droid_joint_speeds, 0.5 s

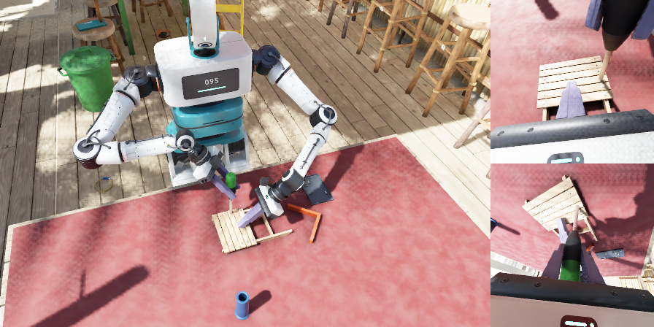R joints 70 42 -84 129 52 -59 36, 415 -4 163, 36 52 -77, -82 57 0, 35. L joints 54 35 -76 84 100 -49 120, 476 7 40, 1 -72 -69, -100 0 -1, 0. Torso joints 370. Base. Camera 1231 -249 1186, -66 23 -72, 32 95 1

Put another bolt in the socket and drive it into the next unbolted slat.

[0.16, -0.01, 0.13, 0.07, 0.20, -0.17, 0.07, 1.00, 0.01, 0.00, 0.00, 0.01, 0.00, -0.01, 0.02, 1.00, 0.000, 0.000, 0.000, 0.000]
